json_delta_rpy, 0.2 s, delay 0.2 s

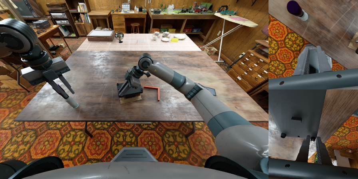R 498 88 894, -13 56 -82, -98 -21 1, 19. L 407 331 1008, 0 0 -100, 70 -71 0, 22. Base. Head 0 50. Camera 132 2 1365, 64 0 -77, 0 -100 0

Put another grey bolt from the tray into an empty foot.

{"right": {"position": {"x": 1.3, "y": -9.0, "z": 10.7}, "rotation": {"roll": -1.6, "pitch": -0.4, "yaw": 0.0}}}
